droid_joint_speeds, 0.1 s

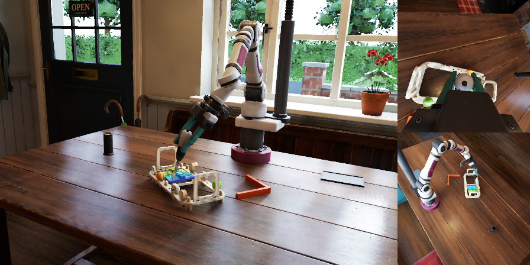R joints -9 34 95 -63 56 49, 491 -55 169, 28 -51 -81, -43 -83 36, 35. Camera 1375 488 471, -85 -46 -24, -49 87 3

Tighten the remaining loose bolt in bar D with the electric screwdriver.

[0.56, -0.37, 0.33, 1.00, -0.78, -0.63, 0.99]
